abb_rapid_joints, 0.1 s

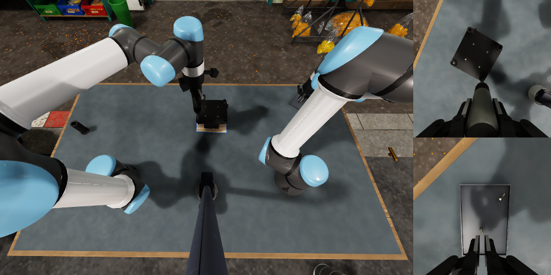R joints -33 17 119 136 90 -172, 550 -580 50, 0 0 -100, -65 -76 0, 8. L joints 36 -6 103 97 90 -26, 339 48 300, 1 -1 -100, -88 -47 0, 36. Camera -99 1 842, 43 0 -90, 1 -100 0
T_ROB_R: MoveAbsJ [-33.2,16.9,118.6,135.5,90.0,-172.3], vmax, fine, tool0;
T_ROB_R: g_MoveTo 8.0;
T_ROB_L: MoveAbsJ [36.4,-6.1,102.8,97.1,90.0,-25.6], vmax, fine, tool0;
T_ROB_L: g_MoveTo 35.6;

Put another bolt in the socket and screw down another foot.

T_ROB_R: MoveAbsJ [-33.2,17.3,118.8,136.2,90.0,-172.3], vmax, fine, tool0;
T_ROB_R: g_MoveTo 9.0;
T_ROB_L: MoveAbsJ [36.3,-6.2,103.4,97.8,89.8,-25.7], vmax, fine, tool0;
T_ROB_L: g_MoveTo 26.6;
